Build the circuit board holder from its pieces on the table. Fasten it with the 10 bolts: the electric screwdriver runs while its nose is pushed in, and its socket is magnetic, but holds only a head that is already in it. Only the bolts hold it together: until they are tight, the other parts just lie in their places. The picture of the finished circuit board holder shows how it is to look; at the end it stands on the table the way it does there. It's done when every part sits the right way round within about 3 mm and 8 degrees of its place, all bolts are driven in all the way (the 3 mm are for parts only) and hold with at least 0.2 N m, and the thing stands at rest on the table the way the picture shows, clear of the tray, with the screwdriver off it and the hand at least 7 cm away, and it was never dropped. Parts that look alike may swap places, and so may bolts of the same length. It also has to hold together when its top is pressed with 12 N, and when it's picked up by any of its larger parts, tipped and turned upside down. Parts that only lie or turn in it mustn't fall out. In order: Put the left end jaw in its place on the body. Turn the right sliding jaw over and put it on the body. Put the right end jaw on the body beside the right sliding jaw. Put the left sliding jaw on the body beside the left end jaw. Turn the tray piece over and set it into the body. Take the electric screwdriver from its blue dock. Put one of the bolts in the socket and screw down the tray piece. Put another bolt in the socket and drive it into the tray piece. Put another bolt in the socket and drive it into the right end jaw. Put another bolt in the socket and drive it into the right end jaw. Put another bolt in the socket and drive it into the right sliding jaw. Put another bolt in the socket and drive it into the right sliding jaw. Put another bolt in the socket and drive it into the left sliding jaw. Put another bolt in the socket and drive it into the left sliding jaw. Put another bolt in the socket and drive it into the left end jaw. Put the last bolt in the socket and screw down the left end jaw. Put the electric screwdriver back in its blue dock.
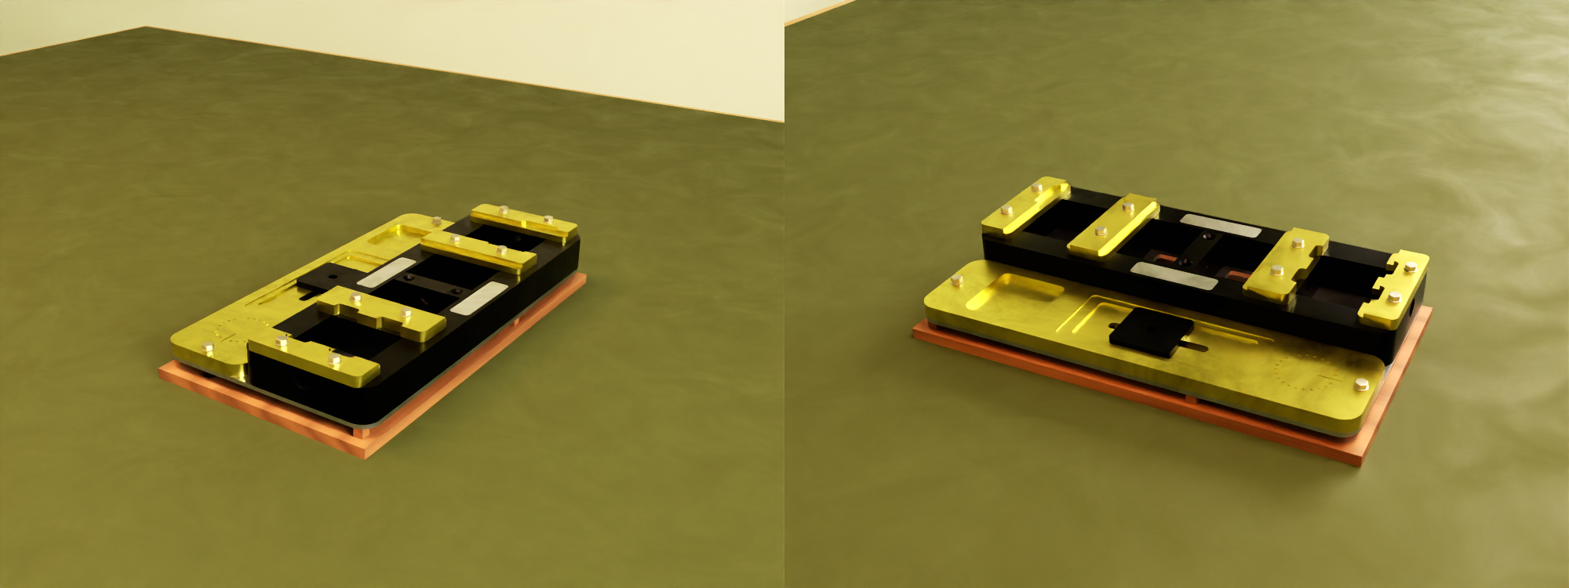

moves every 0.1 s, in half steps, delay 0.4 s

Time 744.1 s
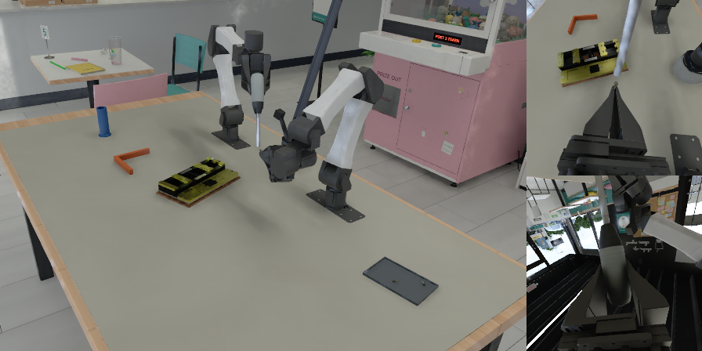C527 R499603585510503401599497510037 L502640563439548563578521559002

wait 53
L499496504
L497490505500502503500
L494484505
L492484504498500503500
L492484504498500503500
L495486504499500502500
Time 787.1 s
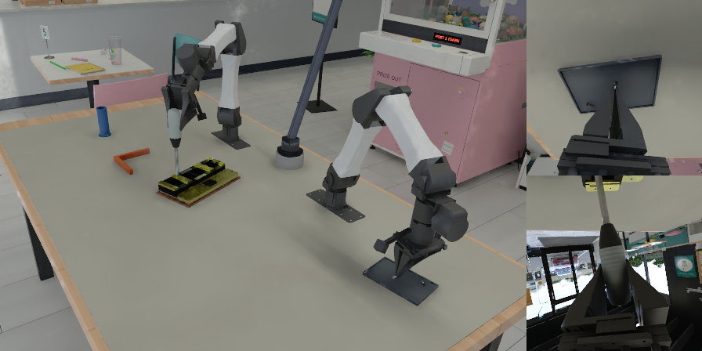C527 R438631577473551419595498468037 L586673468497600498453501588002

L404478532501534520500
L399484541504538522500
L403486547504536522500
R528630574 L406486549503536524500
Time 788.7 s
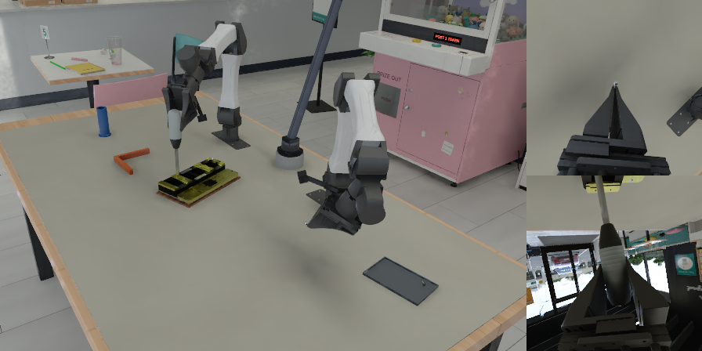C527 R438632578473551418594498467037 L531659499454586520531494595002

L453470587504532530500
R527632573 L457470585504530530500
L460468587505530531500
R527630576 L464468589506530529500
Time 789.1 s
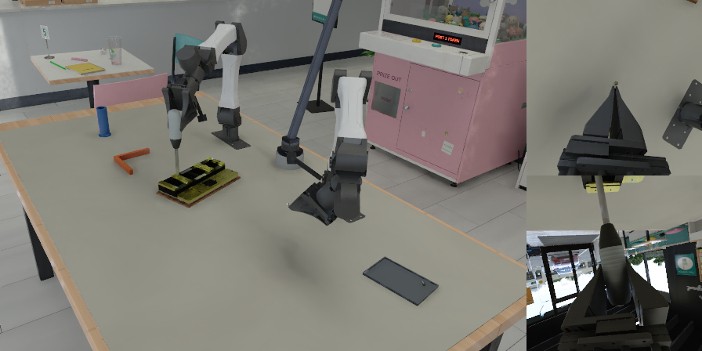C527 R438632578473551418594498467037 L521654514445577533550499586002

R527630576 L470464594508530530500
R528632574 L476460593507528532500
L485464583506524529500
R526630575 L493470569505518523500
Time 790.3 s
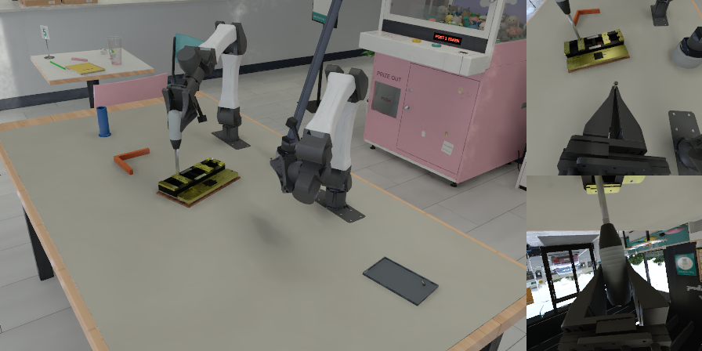C527 R438632578473551418594498467037 L510641548438548562577521560002

hold
R527632576
hold
hold
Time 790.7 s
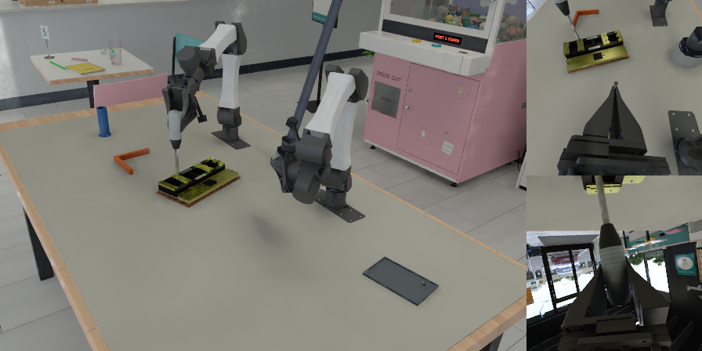C527 R438632578473551418594498467037 L510641549438548562577521560002

hold
hold
R527630576
hold
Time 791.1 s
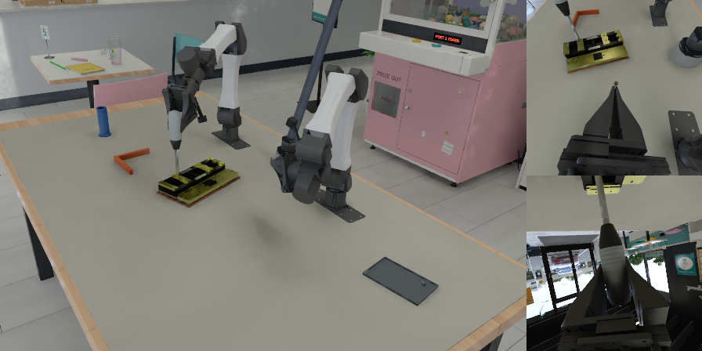C527 R438633578473551418594498467037 L510641549438548562577521560002

R529630577
hold
R527630576
hold
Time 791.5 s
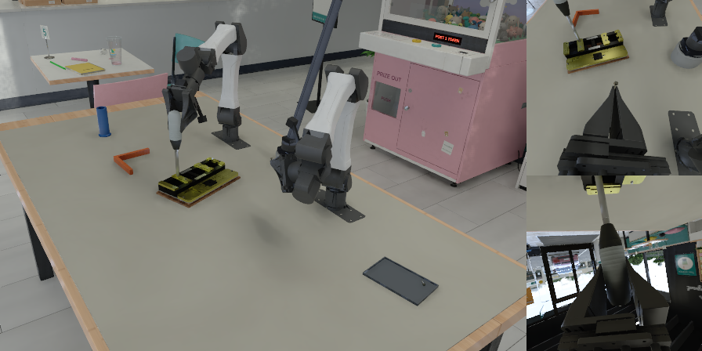C527 R438633578473551418594498467037 L510641549438548562577521560002

hold
hold
hold
hold
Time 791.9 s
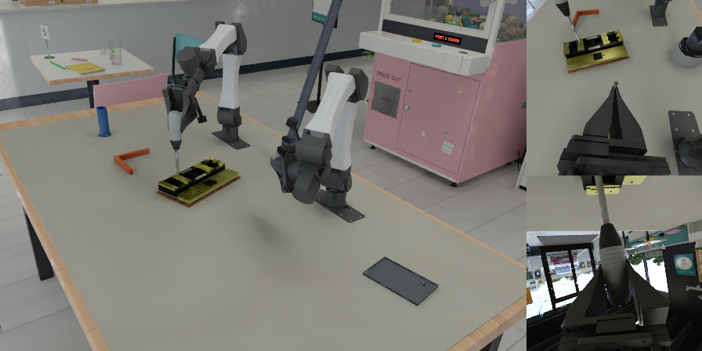C527 R438633578473550418595498468037 L510641549438548562577521560002

R527630576
hold
hold
hold
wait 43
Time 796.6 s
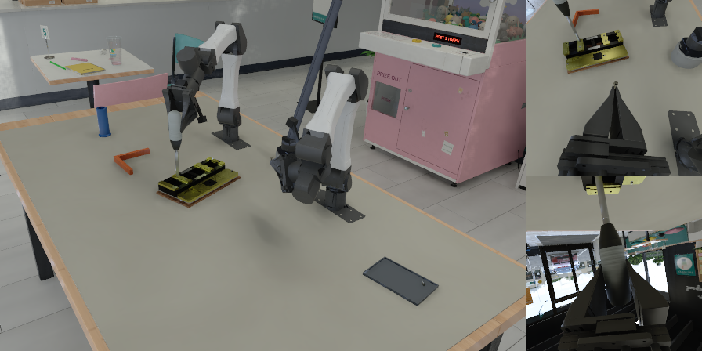C527 R438633578473550418595498468037 L510641549438548562577521560002

R527626573551502480500
R522602559542500483500
R514574546531502488500
R511548530519500491500
R502522514508500496500
R502496501498500499500
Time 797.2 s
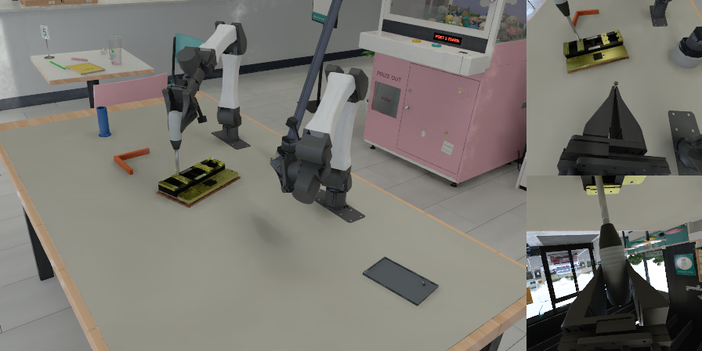C527 R438632578473550418595498468037 L510641549438548562577521560002

R499468492492500501500
R496442485482500504500
R494420481475500507500
R492408480474500509500
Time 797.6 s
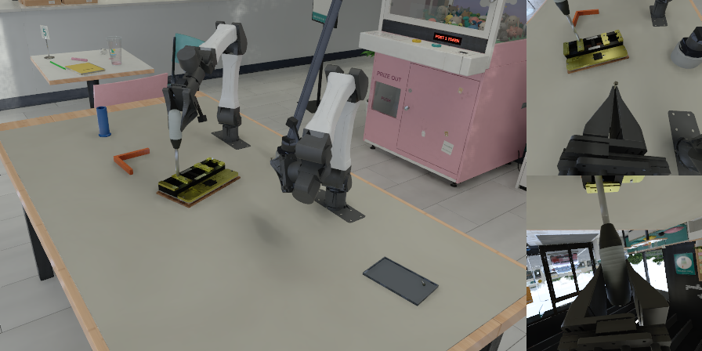C527 R438631578473549417595498468037 L510641549438548562577521560002

R492398480
R499386474477498508500
R506380470
R536376469469492512500
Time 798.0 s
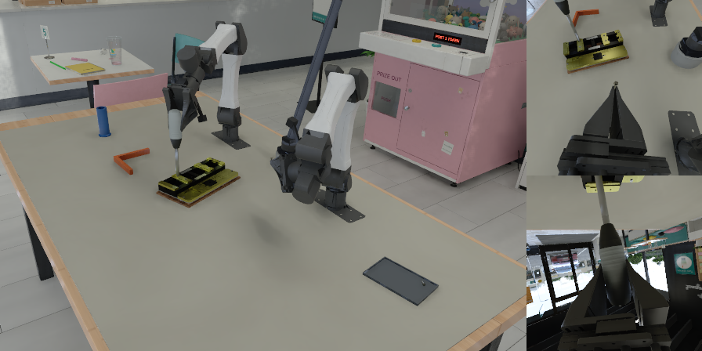C527 R438631578473548417595498468037 L510641549438548562577521560002

R571380472461488514500
R601388476455482515500
R611388478449480513500
R612390487447480509500
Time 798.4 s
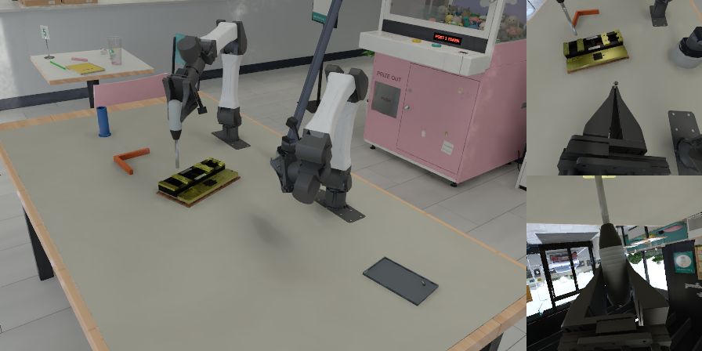C527 R441621576473546416595499469037 L510641549438548562577521560002

R611390495447480506500 L498496506
R614390505446480503500 L491498513
R614390515445480498500 L484498523500498500500
R611390523445480495500 L475498539
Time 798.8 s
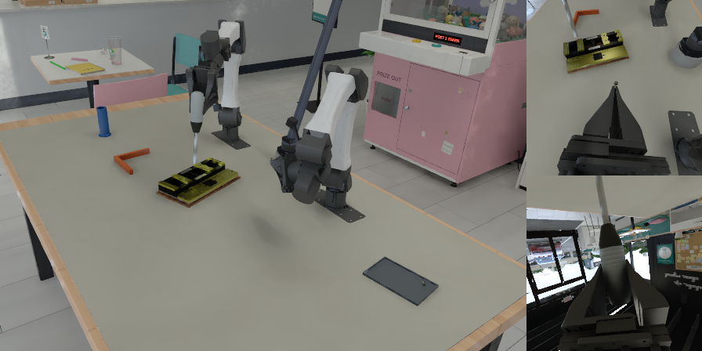C527 R461614574483534407598501482037 L510641549438548562577521560002

R603390531445480491500 L474496548500500503500
R588392538448482487500 L476494547502502504500
R572396541452484485500 L481494538505502503500
R551402536457488484500 L482494532
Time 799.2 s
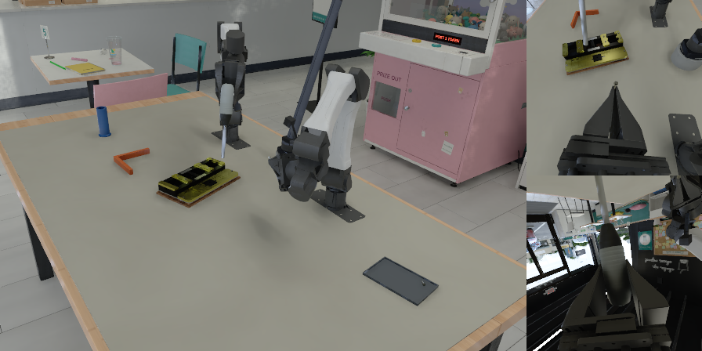C527 R482608577496518402600501496037 L507641552438549562577521560002

R531408525462494485500 L483498527
R516414516466498486500 L487498525502500501500
L492498521504502501500
L495498514
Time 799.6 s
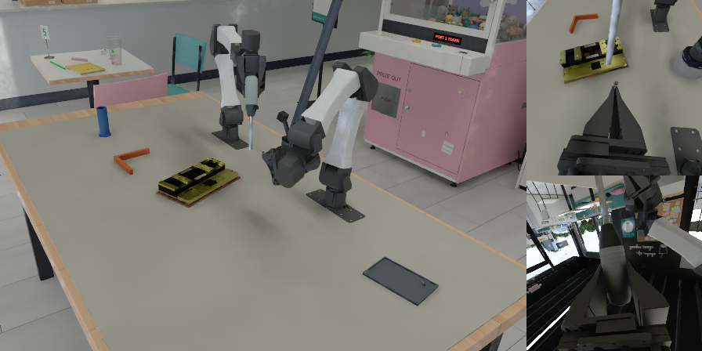C527 R497603584508505401600498508037 L503640560438547563578521559002

hold
L499498504502500501500
hold
hold
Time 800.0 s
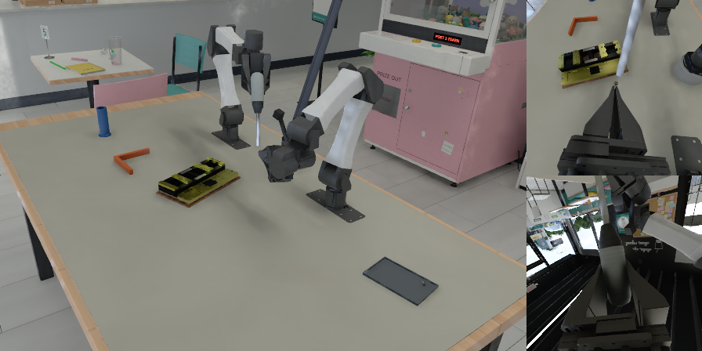C527 R499603585510503401599497510037 L501640563439546564578521559002

hold
hold
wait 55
L501498506
L500496510
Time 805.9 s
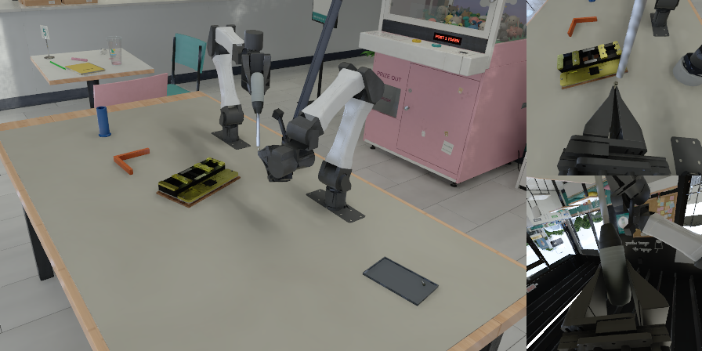C527 R499603585510503401599497510037 L501640563439546564578521559002

L500494514
L500494514
L500492510
L500490507
R498424503474502489500 L499486504
R499434502477500491500 L499482504503502502500
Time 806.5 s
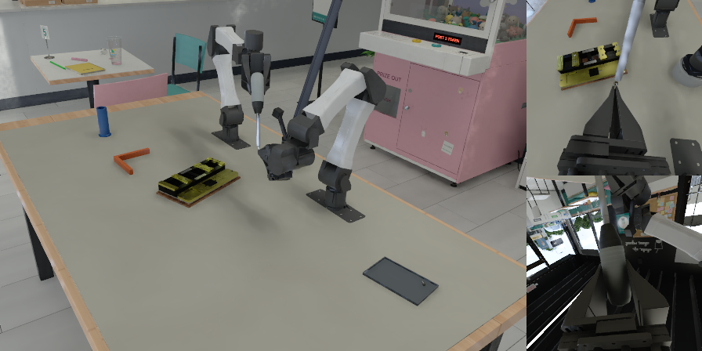C527 R499603585510503401599497510037 L501639565439546564578521559002

R499446502483500493500 L498476506504502505500
R500458500486500495500 L497472508506502509500
R502464501488500496500 L495470507
R500464500 L495470507506502509500
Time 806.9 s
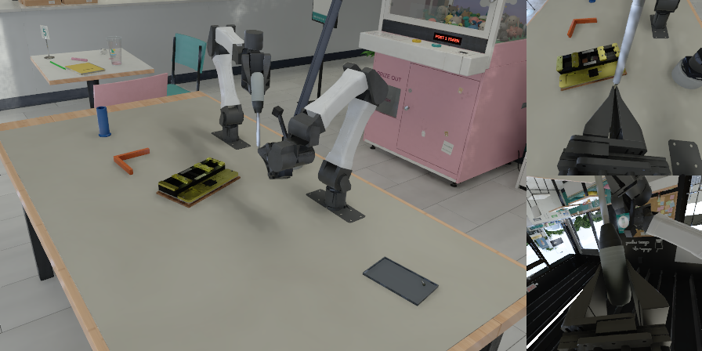C527 R499603585510503401599497510037 L501639565439547564578520559002

hold
hold
hold
hold
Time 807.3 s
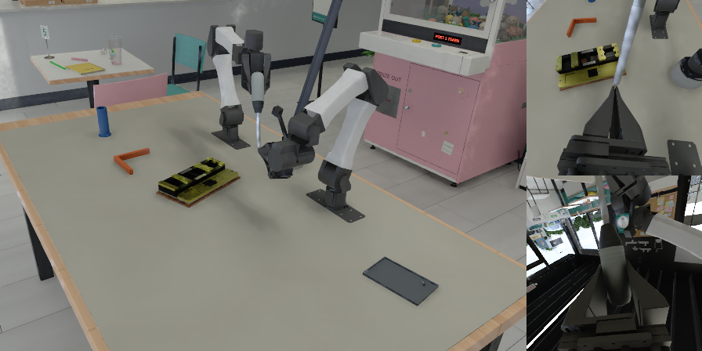C527 R499603585510503401599498510037 L501639566439547565578519559002

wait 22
R500466500
hold
hold
hold
R501488498497500498500 L496458509510504514500
R505520496506500502500 L495440514516504519500
R507554500518498506500 L497422518523506523500
R502588504529498511500 L497406522528506530500
R501602506534498512500 L495402521530506534500
R503602507 L494402518529506535500
R504578505526498509500 L494418515524504532500
R502538501512498504500 L493438510515502523500
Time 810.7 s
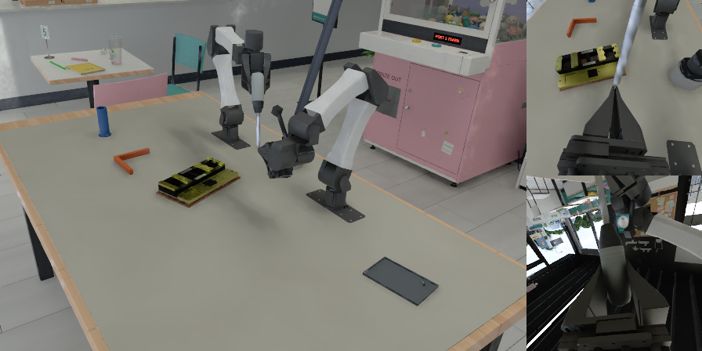C527 R499603585511503401599498510037 L502638566440546566579518559002

R500498497498500499500 L494462508510502514500
R504460498486498492500 L497484505503500507500
R502444497481500492500 L498490503502500504500
R504442498 L499492504502502504500
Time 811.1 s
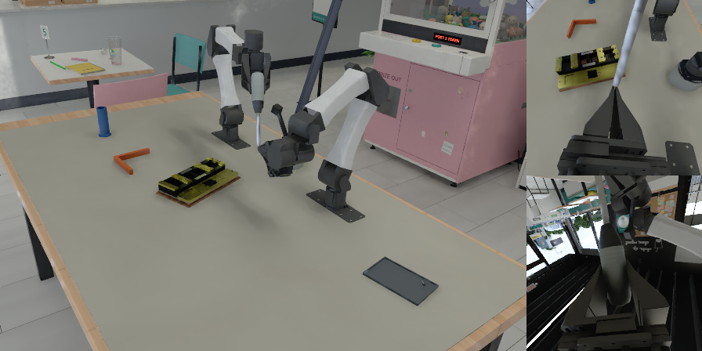C527 R499602585510503401599498510037 L501637567440546565578519559001

R502444497481500492500
hold
hold
hold
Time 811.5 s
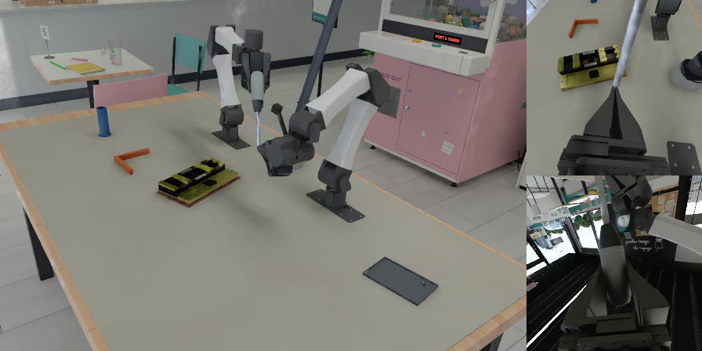C527 R499602585510502401599498510037 L501638566439547564578520560001

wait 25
L500490507
R502462497486498495500 L499478509507504507500
R502486497494498498500 L497464510512504511500
R504506498503498500500 L497450515516504516500
R504528498510498503500 L496438517518506520500
R506552499518498506500 L496426519521506525500
R506576502526498509500 L498416520525508530500
R505600503534498512500 L499406522529508535500
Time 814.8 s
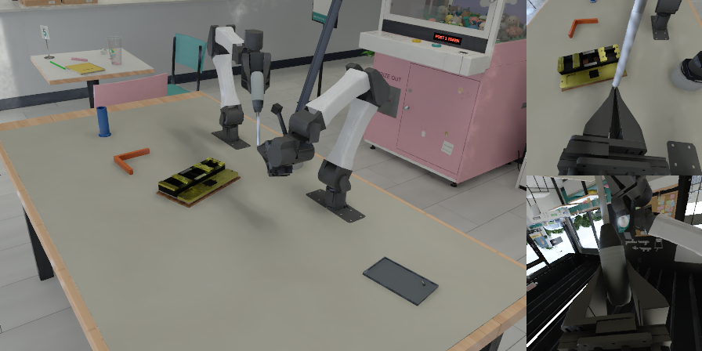C527 R499602585510503401599498510037 L501637566439547564578519560002

R505620503541498515500 L501396523532510538500
R504624505543498516500 L499396522532508538500
R501620506541498515500
R501598506534498512500 L497406515527506534500
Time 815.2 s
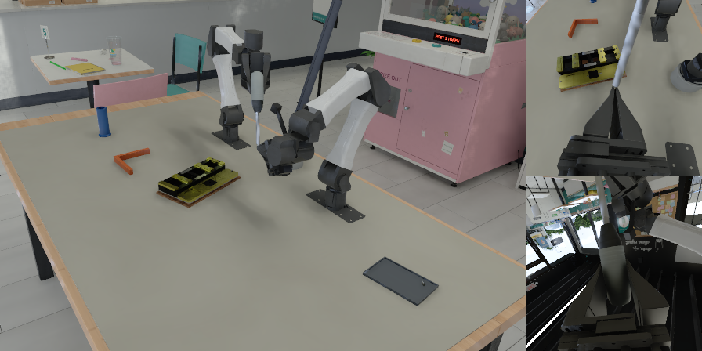C527 R499603585510503401599498510037 L501636567440546565578518559001

R505578503526498509500 L498420513524506529500
R506558499520498507500 L496432512519506526500
R502536497512498504500 L495442511517504522500
R504512498504498501500 L496452509513504516500
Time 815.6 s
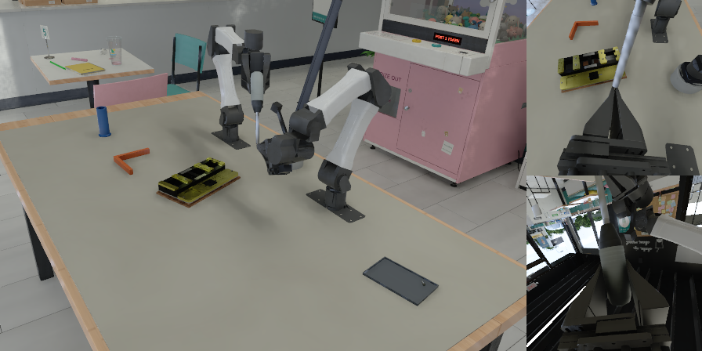C527 R499603585510503401600498510037 L501636567439546565578519560002

R504488501495498497500 L497462508511504513500
R503464500487500494500 L498472506507502507500
R503442500480500491500 L500480503504502505500
R503436500 L500484503503502502500
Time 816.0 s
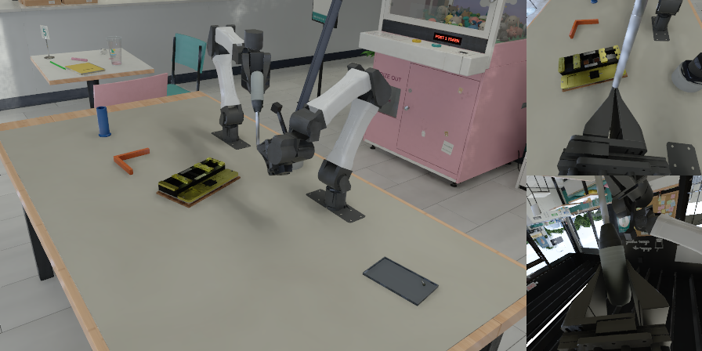C527 R499602585510502401600498510037 L501637566439547564578520560002

hold
hold
hold
hold
hold
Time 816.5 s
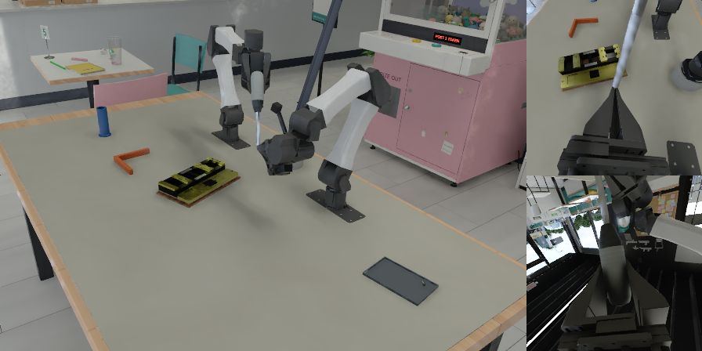C527 R499602585510502400600498510037 L501637566439548563578520560002

hold
hold
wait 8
R503436500479500492500
hold
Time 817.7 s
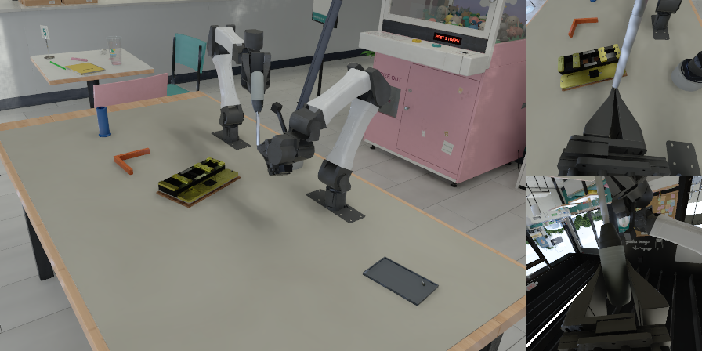C527 R499602585510502400600498510037 L501637566439548563578520560001

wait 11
R501430498475500490500 L499490502502500504500
R500420500474500489500 L498496499500500503514
R502418501 L498498499499500502512
hold
hold
hold
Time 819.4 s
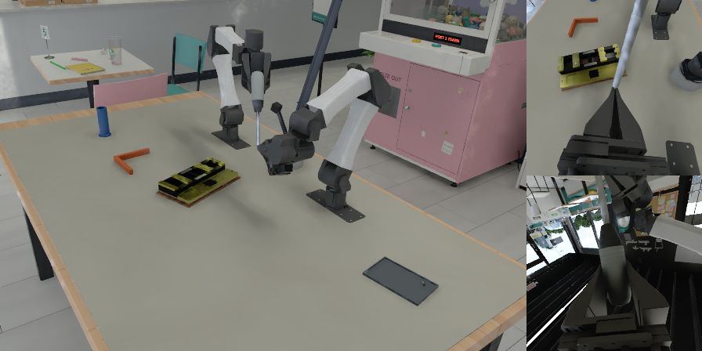C527 R499602585510502400600498509037 L501637566439548563577520560001

hold
hold
hold
hold
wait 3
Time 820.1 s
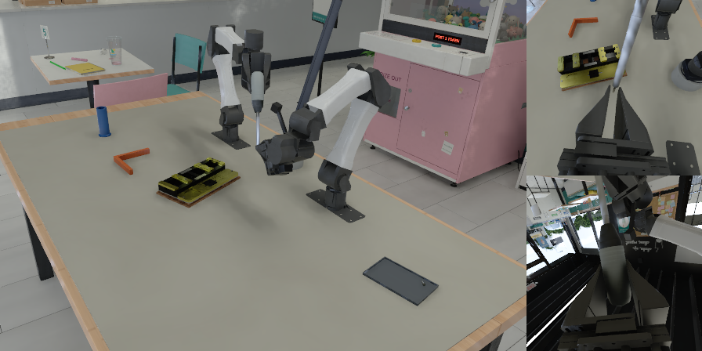C527 R499602585510502400600498510037 L501637566439548563577520560013

hold
hold
hold
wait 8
L502498494
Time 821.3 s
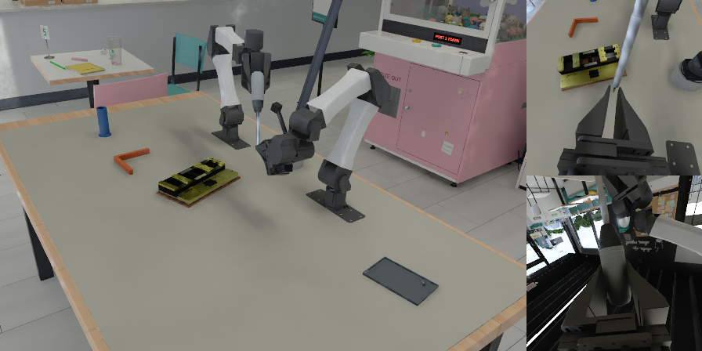C527 R499602585510502400600498510037 L501637566439548563577520560013

L507496480499498502500
L515496459
L524500436496496499500
R496418495 L531506419490496500500
R486422482479504492500 L532512407477498501500
R476424471482506494500 L527516406469502502500
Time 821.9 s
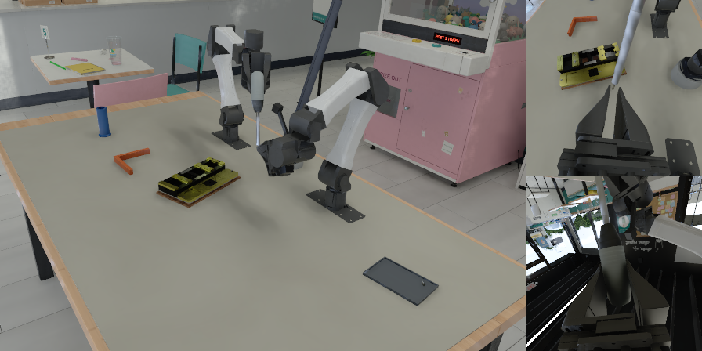C527 R499602585510502400600498510037 L502638563439549562577520561013

R464424465483508496500 L521516419470502501500
R458426463483510496500 L516516433473502500500
R456428462483510496500 L513516440477502498500
R451432455485510497500 L515518434474504499500
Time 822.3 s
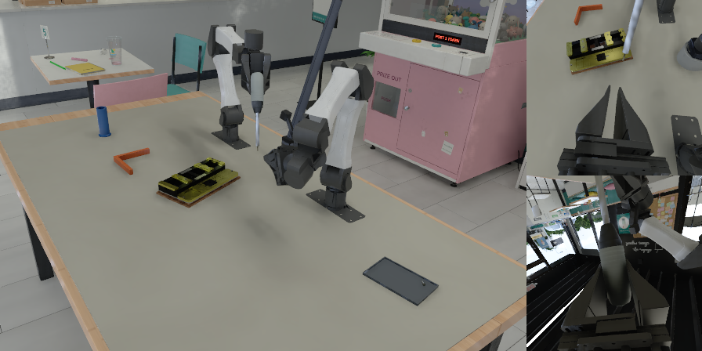C527 R497603583508505400600499508037 L507640547437556555576527559013

R436438445490514497500 L524524414466504496500
R419446435494518498500 L537528396460504494503
R403450429496518499500 L548532387460506491500
R393454429497518498500 L557536388462506488500
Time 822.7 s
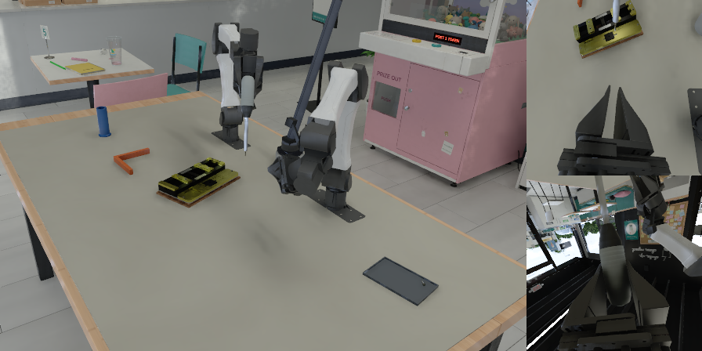C527 R489604577502512401600500502037 L510643535438564546577536553013

R388456437497518498500 L565540394465508487496
R385458445497518498500 L571540401466508486500
R383462454497518498500 L578542401470508484500
R385466458496516499500 L584540403471506482500
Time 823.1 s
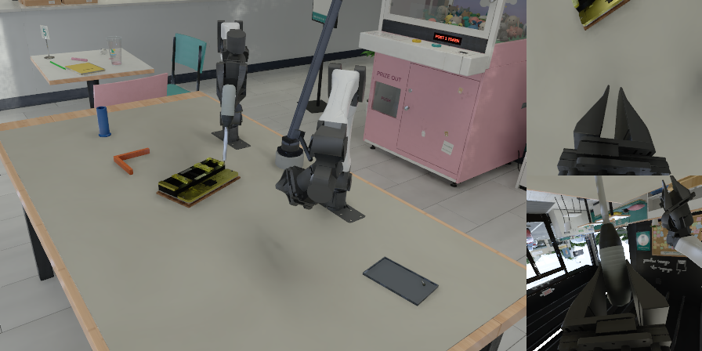C527 R473609566491526404600502491037 L518648516443576531580543541016

R392468465494516498500 L590536407474506481500
R404468469491514499500 L593532414477508481500
R420462475488510499500 L597532422478508479500
R439460479486508502500 L600534429481508479500
